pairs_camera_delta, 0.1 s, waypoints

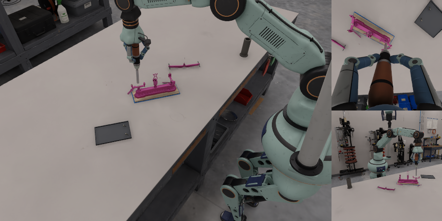R -130 -221 1046, 0 67 74, -96 20 -18, 22, tips 0 -25 144, 14 7 142, -14 7 142. Base. Camera 836, -1 -69 -73

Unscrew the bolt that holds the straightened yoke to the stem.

position x=+0 y=-1 z=-1 rotation rx=+0.0 ry=+5.9 rz=+7.3 grip=-15 thumb thumb_x=+0 thumb_y=+29 thumb_z=-16 index index_x=-20 index_y=-17 index_z=-17 middle middle_x=+19 middle_y=-17 middle_z=-16 | base forward=+0 left=+0 turn_left=+0.0
